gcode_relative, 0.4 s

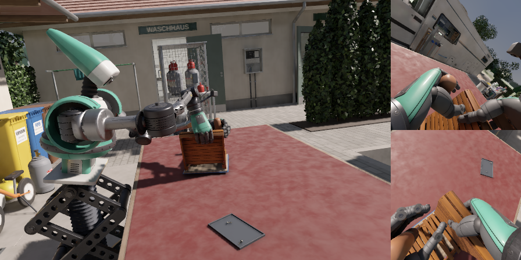R 547 -10 164, 16 45 -88, 15 -89 -43, 0, tips 26 44 122, 20 57 122, 4 46 124, -11 46 119, -28 51 108. L 609 9 199, -12 -98 -17, -99 14 -10, 36, tips 13 -11 124, 21 -62 125, 4 -62 125, -13 -63 121, -28 -65 109. Base. Camera 359 -1144 481, 12 97 -22, 99 -14 -9

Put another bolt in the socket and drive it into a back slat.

T2 G91 G1 X0.0 Y0.0 Z0.0 A0.0 B0.0 C0.0 S21.8
